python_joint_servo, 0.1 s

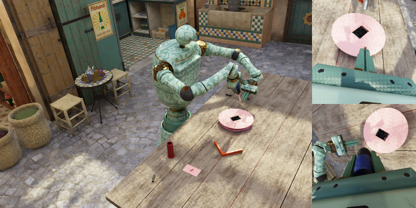R joints 95 27 -69 89 130 -100 93, 533 -32 284, 0 48 -88, 1 -88 -48, 37. L joints 75 47 -81 87 143 -66 123, 519 124 109, -7 -79 -60, -100 7 1, 2. Torso joints 272. Base. Camera 1156 -1445 1173, -59 61 -54, 76 64 -11
right.servo_j([1.661, 0.463, -1.198, 1.555, 2.266, -1.753, 1.622])
right.gripper.move(0.037)
left.servo_j([1.312, 0.814, -1.414, 1.513, 2.500, -1.144, 2.140])
left.gripper.move(0.002)
torso.move(0.272)
base.move(0.000, 0.000, 0.000)

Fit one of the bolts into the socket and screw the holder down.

right.servo_j([1.644, 0.455, -1.202, 1.558, 2.241, -1.736, 1.618])
right.gripper.move(0.020)
left.servo_j([1.301, 0.795, -1.413, 1.565, 2.416, -0.997, 2.189])
left.gripper.move(0.000)
